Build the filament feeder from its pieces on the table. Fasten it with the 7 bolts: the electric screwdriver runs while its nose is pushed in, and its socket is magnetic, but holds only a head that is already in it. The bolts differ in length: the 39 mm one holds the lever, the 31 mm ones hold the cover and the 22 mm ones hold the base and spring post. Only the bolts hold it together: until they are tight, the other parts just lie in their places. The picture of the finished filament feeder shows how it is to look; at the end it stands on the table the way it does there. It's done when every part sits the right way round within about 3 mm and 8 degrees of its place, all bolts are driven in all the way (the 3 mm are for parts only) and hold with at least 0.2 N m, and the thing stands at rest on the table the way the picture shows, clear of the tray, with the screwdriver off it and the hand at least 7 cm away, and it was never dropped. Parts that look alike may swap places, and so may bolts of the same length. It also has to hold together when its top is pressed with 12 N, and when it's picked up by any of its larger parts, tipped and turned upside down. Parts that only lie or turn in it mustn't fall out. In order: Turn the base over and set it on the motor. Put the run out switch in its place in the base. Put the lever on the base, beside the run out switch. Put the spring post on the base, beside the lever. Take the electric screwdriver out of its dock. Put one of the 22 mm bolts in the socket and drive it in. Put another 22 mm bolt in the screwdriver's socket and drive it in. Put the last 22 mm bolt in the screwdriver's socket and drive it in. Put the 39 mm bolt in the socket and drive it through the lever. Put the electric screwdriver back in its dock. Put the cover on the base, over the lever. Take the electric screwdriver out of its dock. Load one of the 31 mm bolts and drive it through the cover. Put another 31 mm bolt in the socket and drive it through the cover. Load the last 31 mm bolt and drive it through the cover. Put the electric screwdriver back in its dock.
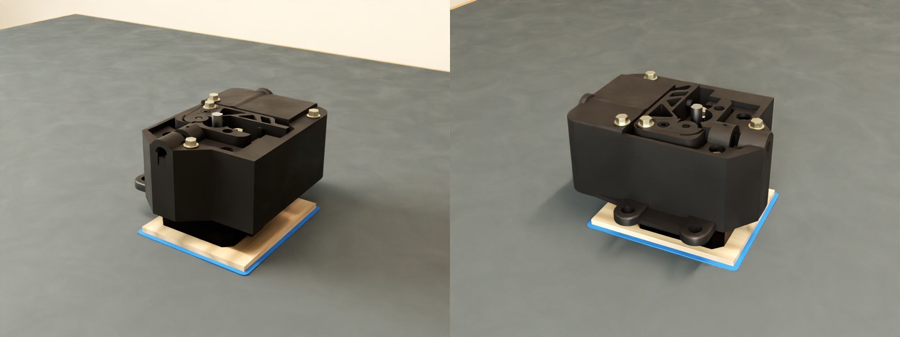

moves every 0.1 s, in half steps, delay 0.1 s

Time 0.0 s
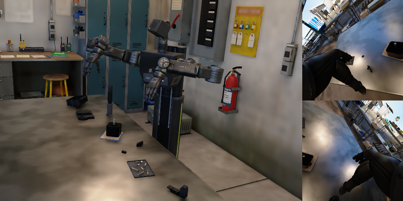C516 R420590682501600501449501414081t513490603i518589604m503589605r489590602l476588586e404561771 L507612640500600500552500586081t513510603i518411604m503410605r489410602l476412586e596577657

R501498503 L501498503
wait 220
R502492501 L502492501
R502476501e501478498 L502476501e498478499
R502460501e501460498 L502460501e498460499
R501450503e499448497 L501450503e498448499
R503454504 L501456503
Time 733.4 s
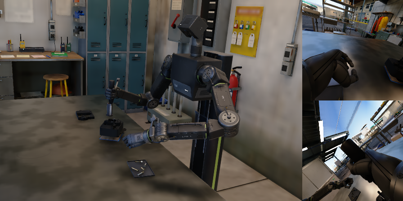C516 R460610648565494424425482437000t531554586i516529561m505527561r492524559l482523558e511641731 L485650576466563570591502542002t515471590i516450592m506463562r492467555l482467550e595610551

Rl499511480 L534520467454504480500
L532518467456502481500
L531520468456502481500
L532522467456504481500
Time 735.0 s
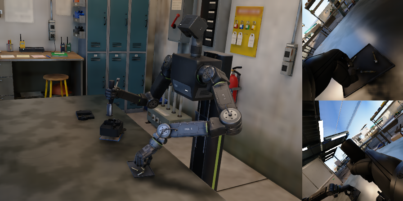C516 R460610648565494424425482437000t530555585i516529561m505527561r493524558l483523558e511641731 L502672555500600500594499535002t515471590i516450592m506463562r492467555l482467550e596607550

hold
Rt498509494
hold
hold
Rl498511480
hold
hold
Rr498513483
hold
hold
hold
hold
Rl499512480
hold
hold
hold
hold
hold
hold
hold
hold
hold
Rt497509495
hold
hold
hold
hold
hold
hold
hold
Rt498509494
Rr499513484
hold
Rt498509494
hold
hold
hold
Rt497509494
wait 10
L502500501499496502500i500501500
Rt498509495 L502502501497488501500
Rr498513484 L502504501498480499500
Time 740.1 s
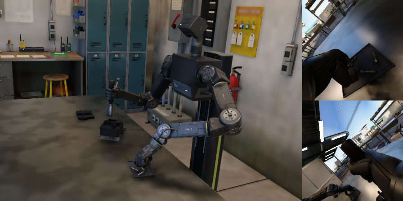C516 R460610648565494424425482437000t531554586i516529561m505527561r493524558l482523558e511641731 L502672555500600500593500536001t515471590i516450592m506463562r492467555l482467550e596608550

L501504503500476500500
L501506503500478500500
L499508502
L500510500
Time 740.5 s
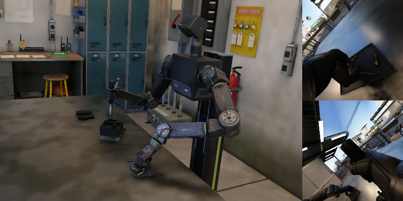C516 R460610648565494424425482437000t531554587i516529561m505527561r493524558l482523558e511641731 L502673555500600500588500547001t515471590i516451592m506463562r492467555l482467550e595610551

L502512501
L502510501
L502510501
hold
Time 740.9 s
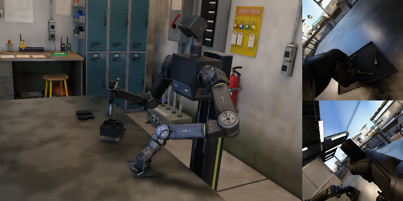C516 R460610648565494424425482437000t531554587i516529561m505527561r493524558l482523558e511641731 L502675555500600500587500549001t515471590i516451592m506463562r492467555l482467550e595612552

Rt498509493 L502504501
L502498501i499499500
hold
Rt498509494 Li499499501
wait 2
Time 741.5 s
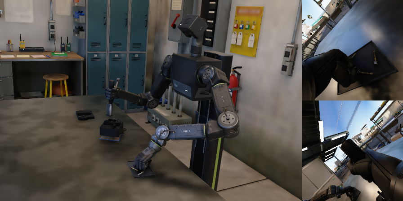C516 R460610648565494424425482437000t531555585i516529561m505527561r493524558l482523558e511641731 L502676555500600500587500549001t515471590i515451591m506463562r492467555l482467550e595612552

Rt498508495
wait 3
Lt500498500i500501500
Lt501496499i501504499
Rt497509495 Lt501492496i502508496m500500497r500500498l500500498
Lt501488493i502512493
Lt501486492i502513492r500500497
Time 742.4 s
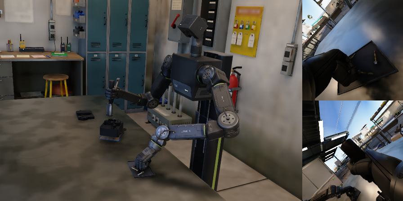C516 R460610648565494424425482437000t531554586i516529561m505527561r493524558l482523558e511641731 L502676555500600500587500549000t515468589i516454591m506463561r492467555l482467549e595612552

L502500501m500500497l500500498
Lt502486492i501513491r500500498
Li502514491m500500497r500500498l501500498
Lm500500497r500500498l501499498
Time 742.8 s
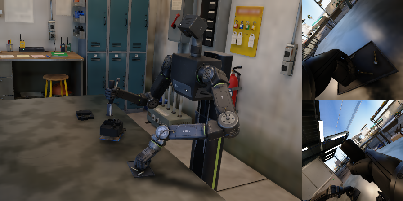C516 R460610648565494424425482437000t531554586i516529561m505527561r493524558l482523558e511641731 L502676555500600500587500549000t514467589i517454591m506463557r492467552l482467547e595612552

Lr500500498
Lm500500498r500500498l500500498
Lm500499498r500499498l500500498
hold
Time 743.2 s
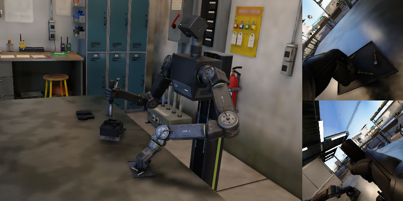C516 R460610648565494424425482437000t531554586i516529561m505527561r493524558l482523558e511641731 L502676555500600500587500549000t514467589i516455591m506463554r492467549l482466544e595612552

Ll500499499
Lt503486492i503513490r500499499
Rt498509494
Rm500511484 Le507526517
Lr499499499
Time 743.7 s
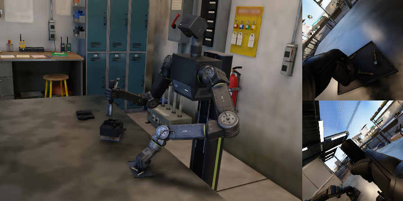C516 R460610648565494424425482437000t531554586i516529561m505527561r493524558l482523558e511641731 L502676555500600500587500549000t514467589i516455591m506462553r492465548l482465543e595612552

hold
hold
hold
Lr500499500
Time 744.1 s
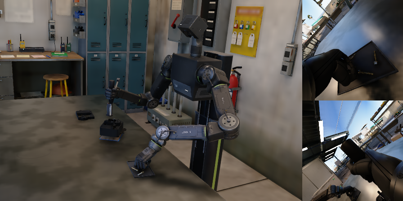C516 R460610648565494424425482437000t531554586i516529561m505527561r493524558l482523558e511642731 L502676555500600500587500549000t515466589i516455591m506462553r491464547l482465543e596615554

hold
Rm500511485r499513483
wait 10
Rr498513484 Lt503487493
hold
hold
hold
hold
hold
hold
hold
Li503514489
hold
hold
hold
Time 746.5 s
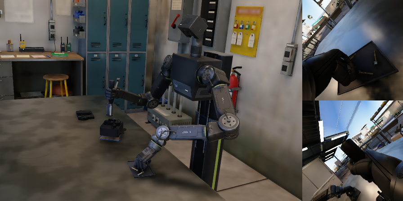C516 R460610648565494424425482437000t531554586i516529561m505527561r493523558l482523558e511642731 L502676555500600500587500549000t515466589i516455591m506462553r491464547l482465543e596615554

hold
hold
hold
Rt497509495
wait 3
Li503514489
Rm499511486
hold
hold
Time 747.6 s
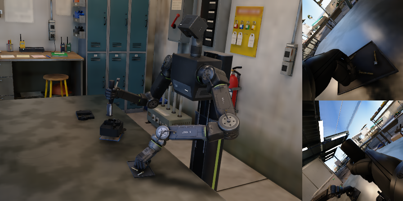C516 R460610648565494424425482437000t531554587i516529561m505527561r493523558l482523558e511642731 L502676555500600500587500549000t515466589i516455591m506462553r491464547l482465543e596615554

Rt498509494 L504494502
Rr499513484 L505478504
L515468510500498500500
Rt498509494 L536472522500494500500
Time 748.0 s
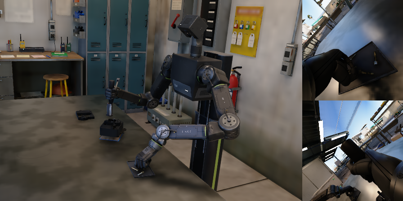C516 R460610648565494424425482437000t531554586i516529561m504528561r493524558l482523558e511642731 L502674555500600500587500549000t515466589i516455591m506462553r491464547l482465543e596615554

Rm500511485 L556482532500490500500
L568492538500488500500
Rt497509494 L572498539500488500500
L573502542500488500500
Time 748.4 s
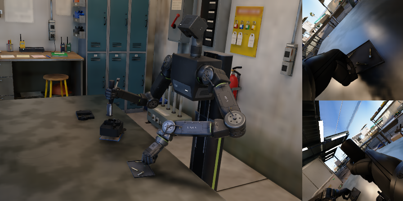C516 R460610648565494424425482437000t531554586i516529561m504527561r493524558l482523558e511642731 L511671560500600500585500553000t515466589i516455591m506462553r491464547l482465543e602611553

L565508536500490500500
L549516528500492500500
Rr498513484 L532524517
L515528510
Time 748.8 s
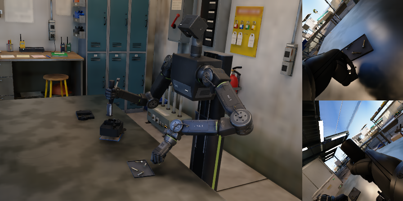C516 R460610648565494424425482437000t530554586i516529561m504527561r493524558l482523558e511642731 L521673565500600500581501558000t515466589i516455591m506462553r491464547l482465543e609609553

Rt498509494 L506526505
Lt503487494
Rm500511485
hold
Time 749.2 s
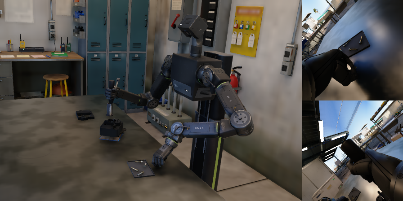C516 R460610648565494424425482437000t531554586i516529561m504527561r493523558l482523558e511641731 L522676566500600499581500559000t515466589i516455591m506462553r491464547l482465543e610610554

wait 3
Rt498509495
hold
L502502501501500498500i504514488
hold
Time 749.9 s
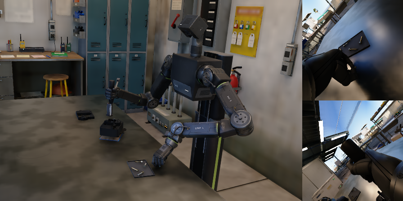C516 R460610648565494424425482437000t531554586i516529561m505527561r493523558l482523558e511642731 L522676566500600500581500559000t515466589i516455591m506462553r491464547l482465543e610610554

Lt502491496i503511492
L502502501500500500500t501497499i501504498
Lt500501500i500499500
hold
Lt500502500i500498500
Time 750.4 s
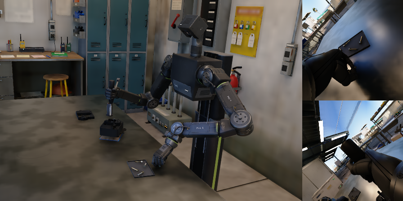C516 R460610648565494424425482437000t531554587i516529561m505527561r493523558l482523558e511642731 L522676566500600500581500559000t515467589i516454591m506462553r491464547l482465543e610610554

Lt500503500i500497500
Rl498511481
Li499498501
Lt500499500i499498501
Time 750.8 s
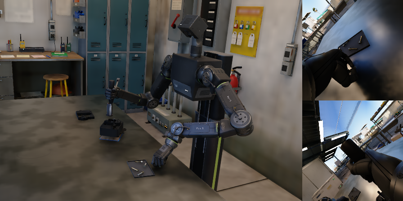C516 R460610648565494424425482437000t531554587i516529561m505527561r493523558l482523558e511642731 L522677566500600500581500559000t515470589i516452591m506462553r491464547l482465543e610610554

Rt497510493r499513484 L502494501t500499500
L502488501
L502478501
Rl499512480 L500472500t500501501i500499500m500501504r500500503l500502502
L500476500t500502501m500500505r500502505l500502504
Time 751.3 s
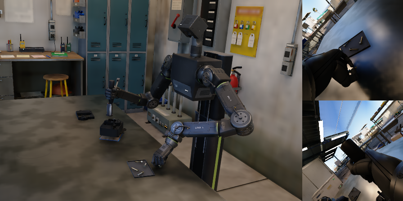C516 R460610648565494424425482437000t531554586i516529561m505527561r493524558l482523558e511642731 L522675566500600500581500559000t515469589i515450591m506462553r491464547l482465543e610609554

L502486501m500500505r500503504
Lt500502501m500500505r500501504
Lm500501504r500501504l500500501
Lm500501503r500500503l500500501
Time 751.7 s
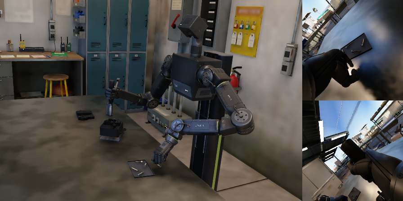C516 R460610648565494424425482437000t531554586i516529561m505527561r493524558l482523558e511642731 L522672566500600500581500559002t515471590i515449591m506463559r491466552l482467547e610608553

Rt498509494r498513484 Ll500500501
Ll501500501
Ll501500501
Ll501500501
Ll500500502
hold
hold
hold
hold
hold
hold
hold
Rm501511485
hold
hold
Rm500511485
hold
hold
hold
Rt497509495
Rm499511485
hold
hold
hold
Rr499513484
hold
Rt498509494
hold
hold
Rm500511485
hold
hold
Rt498509494
Rr498513484
hold
hold
hold
hold
hold
Ri502508481
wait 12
Ri501509481
hold
hold
hold
hold
hold
Rt497509495
hold
Rr499513484
hold
hold
hold
hold
hold
hold
Rt497510494
hold
Rt497510493
hold
hold
Rr498513484
Rt498509494
hold
hold
L501496503500504500500t500498499i500501499
L499494502500512496500t500494497i501506497m500500499r500500499l500500499
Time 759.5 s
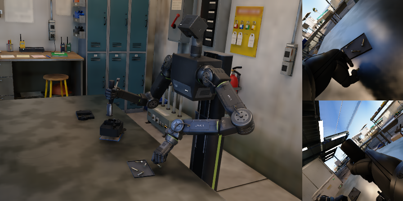C516 R460610648565494424425482437000t531554586i516529561m505527561r493524558l482523558e511642731 L522672566500600500581500559003t515472591i515449591m506464562r491466555l482467550e610608553

L499492502502522492500t501489495i502510495m500500497r500500497l501500498
L499490502502532487500t501487493i502512494
L499488502503540486500t499504503i499496503m499500502r500500501l500500501
L499488502501544485500
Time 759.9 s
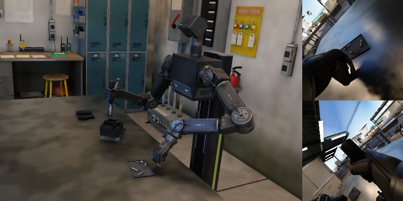C516 R460610648565494424425482437000t531554586i516529561m505527561r493524558l482523558e511642731 L522672566504600500587496550000t515465588i517456588m506464559r491466553l482467548e609606552

L497486501502546483500
L499486502502546483500t500503501r500500501
L499486502503546484500
L499488502503546484500
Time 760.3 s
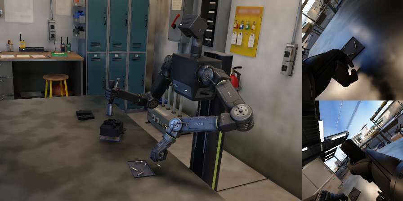C516 R460610648565494424425482437000t531554586i516529561m505527561r493524558l482523558e511642731 L522670566514599499596487526000t514470591i515451592m505464562r491466555l482467550e607602549

L498488504503546484500
L498486504502546483500
L498486504502546483500
L498486504502546483500
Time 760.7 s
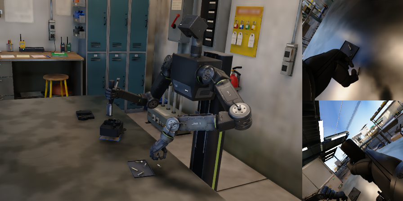C516 R460610648565494424425482437000t531554586i516529561m505527561r493524558l482523558e511642731 L522668566522598496598478503001t515471591i515451592m505464562r491466555l482467550e605600548

L501488503502546483500
L501488503502546483500
L501488503502546483500
L500488504503546484500
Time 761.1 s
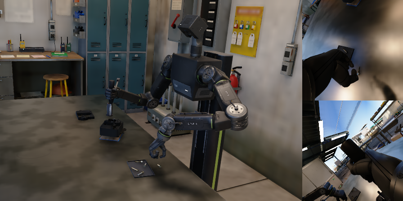C516 R460610648565494424425482437000t531554586i516529561m505527561r493524558l482523558e511642731 L522666566530595489591468474001t515471591i515451592m505464562r491466555l482467550e600601547

L500488504504546482500
L500488504502546483500e458500495
Rm501511485 L500488504502546483500e455488492
L501488503502546483500e452480488
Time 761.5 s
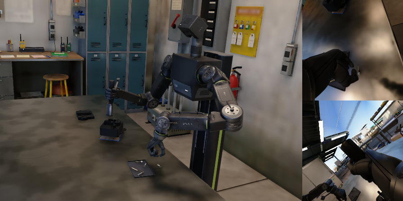C516 R460610648565494424425482437000t531554586i516529561m505527561r493524558l482523558e511642731 L522664567535592482577460450001t515471591i515451592m505464562r491466555l482467550e595602547

L501488503503546484500e453478491
Rm500511485 L502490501503546484500e453476491
L501492503504548487500e455474492
L501494503506548487500e457476492
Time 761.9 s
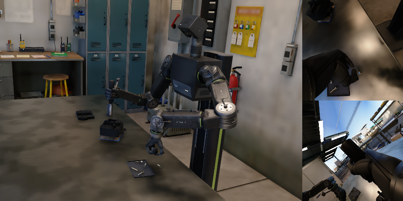C516 R460610648565494424425482437000t531554586i516529561m505528561r493523558l482523558e511641731 L522662566538588473557455431001t515471591i515451592m505464562r491466555l482467550e588598545

L501496503507548490500e461476494
L504496502509546491500e464474496
Rm499511485 L504500502510546494500e466474497
L504502502512546494500e466474497
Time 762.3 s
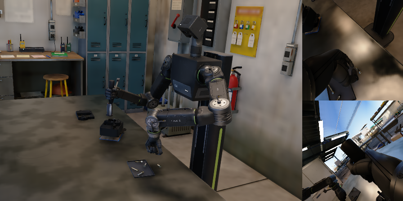C516 R460610648565494424425482437000t531554586i516529561m505527561r493523558l482523558e511642731 L522662566535587466532455417001t515471591i515451592m505464562r491466555l482467550e581594544

L504504502513546495500e468474498
L504506502514546498500e470474499
L504508502518546500500e470474499
L504510502520546501500e471476499
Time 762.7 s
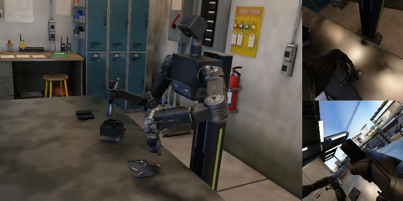C516 R460610648565494424425482437000t531554586i516529561m504527561r493524558l482523558e511641731 L523663566527589464507461408001t515471591i515451592m505464562r491466555l482467550e576590544

L504510500520546501500e470478501
Rm500511485 L502510501519544502500e470478503
L502510501521544503500e470478503
L503512499521544502500e467478504
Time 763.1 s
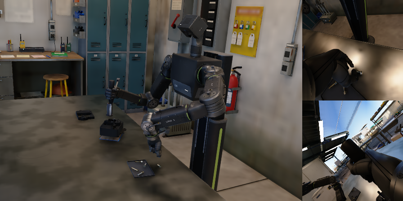C516 R460610648565494424425482437000t531554586i516529561m504527561r493524558l482523558e511641731 L523665566518593468482471406001t515471591i515451592m505464562r491466555l482467550e572586543

L503512499521544502500e466480506
L504512497521544502500
L503512499521544503500e471494508
L504514500521544503500e470494508
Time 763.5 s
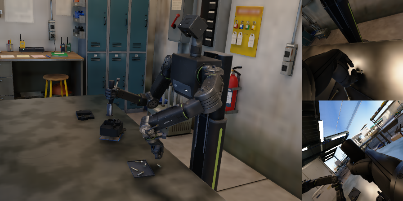C516 R460610648565494424425482437000t531554586i516529561m505527561r493524558l482523558e511641731 L522667566510596476461481410001t515471591i515451592m505464562r491466555l482467550e567582544

Rr499513485 L502512501521544503500
L502512501520544501500
L502512501520544501500e470502512
L504514502519542502500
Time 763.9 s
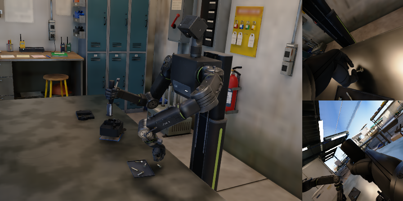C516 R460611648565494424425482437000t531554586i516529561m505527561r493524559l482523558e511642731 L522670566503599487437492423001t515471591i515451592m505464562r491466555l482467550e563582545

L503512499519538502500e472500511
L503510499514532503500
L503506499511522501500
L502502501
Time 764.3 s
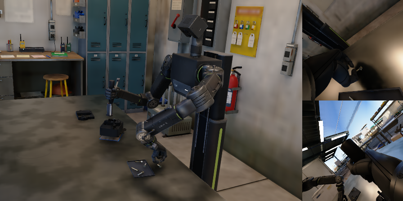C516 R460610648565494424425482437000t531554586i516529561m505527561r493524559l482523558e511641731 L522672566500600498421499439001t515471591i515451592m505464562r491466555l482467550e559583547

Rr498513484
hold
Rl499511479
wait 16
Rr499513483
Rl499512480
hold
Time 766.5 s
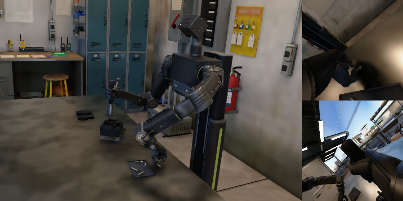C516 R460610648565494424425482437000t531554586i516529561m505527561r493524558l482523557e511641731 L522672566500600500418500443001t515471591i515451592m505464562r491466555l482467550e558583547

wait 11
Rr498513484
hold
hold
hold
Rl498511480
hold
hold
hold
hold
hold
hold
Rl499512480
L502500501499502502500
L502504501499506502500
L504508502
L503512504500506500500
L501514503
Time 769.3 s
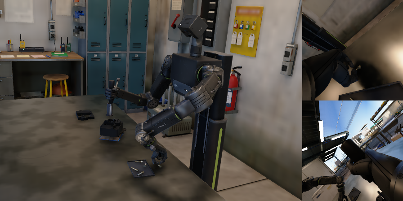C516 R460610648565494424425482437000t531554586i516529561m505527561r493524558l482523558e511641731 L522673566499600500417499445001t515471591i515451592m505464562r491466555l482467550e558583547

L501514503
L502512501
L502510501
L502508501
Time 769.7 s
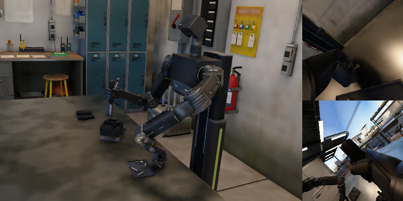C516 R460610648565494424425482437000t531554586i516529561m505527561r493524558l482523558e511641731 L522676566500600500416500446001t515471591i515451592m505464562r491466555l482467550e557585548

L502506501
L502504501
L502498501
hold
hold
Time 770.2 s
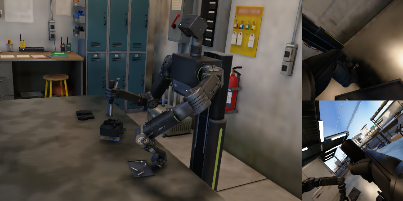C516 R460610648565494424425482437000t531554586i516529561m505527561r493524558l482523558e511641731 L522677566500600500416500446001t515471590i515451591m505464562r491466555l482467550e556586548

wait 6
Lt500499499
Lt500495498i500503498m500500499r500500499l500500499
Rm501511485 Lt501491496i501507496m500500497r500500497l501500498
Lt501488494i502511494
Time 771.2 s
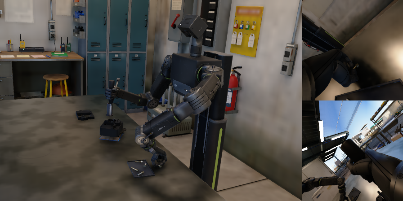C516 R460610648565494424425482437000t531554586i516529561m505527561r493524558l482523558e511641731 L522677566500600500416500446000t515469590i515451591m505464562r491466555l482467550e557586548

Lt502486492i503513492m500500497l501500498
Rm500511485 L502500501m500500497r500500498l501500498
Lt502487492i503513492r500500498
Lm500500497r500500498l500500498
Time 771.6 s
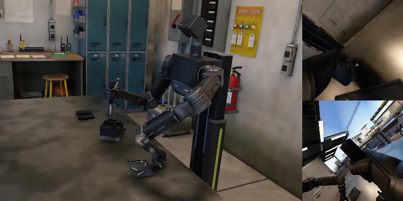C516 R460610648565494424425482437000t531554586i516529561m505527561r493524558l482523558e511641731 L522676566500600500416500446000t515465588i516454590m505464558r492466552l483467547e557585548

Lr500500498l500500498
Lm500500497r500500498
Rm499511485 Lr500499498l500499498
Lm500499498r500499498
Rl499512480
Lr500499499l500499499
